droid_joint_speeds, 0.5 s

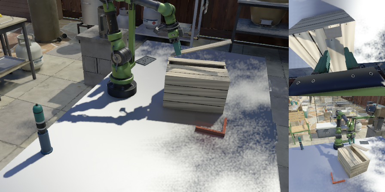R joints 8 -21 20 125 -8 66 -21, 286 94 257, 32 10 -94, -20 98 4, 42. Camera 542 -1176 745, -28 81 -51, 94 34 3

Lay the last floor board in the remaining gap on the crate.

[0.02, 0.44, 0.14, -0.21, -0.38, 0.46, 0.06, 0.66]
